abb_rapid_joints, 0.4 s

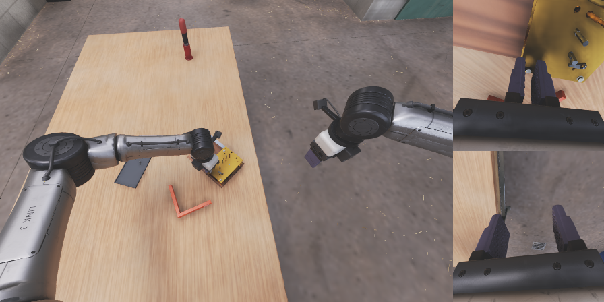R joints 102 55 -103 119 95 -84 -145, 450 -251 271, 0 0 -100, 46 -89 0, 60. L joints 76 26 -104 95 75 -72 -144, 497 91 58, 0 0 -100, -60 -80 0, 12. Torso joints 334. Base. Head 2 62. Camera 224 2 704, 47 2 -88, 3 -100 0
T_ROB_R: MoveAbsJ [102.5,55.2,-103.4,119.0,94.9,-83.9,-144.7], vmax, fine, tool0;
T_ROB_R: g_MoveTo 59.8;
T_ROB_L: MoveAbsJ [76.3,26.4,-104.0,95.2,75.3,-71.8,-144.3], vmax, fine, tool0;
T_ROB_L: g_MoveTo 12.4;
Set_torso [333.6];
Set_base [0.0,0.0,0.0];
Set_head [2.0,62.1];

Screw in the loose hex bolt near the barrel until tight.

T_ROB_L: MoveAbsJ [76.3,26.3,-103.9,95.0,75.5,-71.9,-144.5], vmax, fine, tool0;
T_ROB_L: g_MoveTo 12.2;
Set_head [1.8,62.0];
